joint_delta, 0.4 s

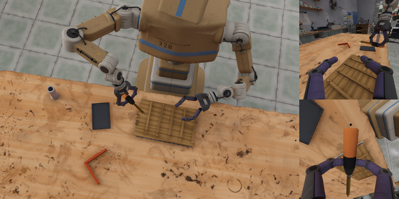R joints 114 47 -104 122 -64 10 27, 376 -200 110, 11 32 -94, -78 62 12, 23, tips 0 -19 129, 0 21 130. L joints 17 24 -9 129 -57 -18 145, 414 63 169, 52 -84 -17, -85 -52 -1, 59, tips 0 38 146, 0 -38 147. Torso joints 390. Base. Camera 995 -35 1742, -37 -4 -93, -16 99 2

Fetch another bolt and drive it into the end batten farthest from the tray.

R457508538499602462729485t500513493i500480489 L492569622434516652500499t500500500i500500500 T498 B500500500
